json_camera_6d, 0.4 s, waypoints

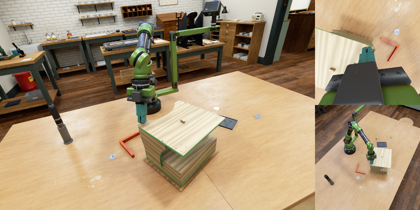R -59 53 632, 1 96 28, -94 -9 32, 3. Camera 1350, -9 -86 -50
{"arm": {"position": [-0.059, 0.053, 0.632], "rotation": [-0.330, 0.271, -0.904, -0.944, -0.087, 0.319], "gripper": 0.003}}

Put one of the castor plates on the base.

{"arm": {"position": [-0.058, 0.062, 0.637], "rotation": [-0.322, 0.264, -0.909, -0.947, -0.085, 0.311], "gripper": 0.000}}
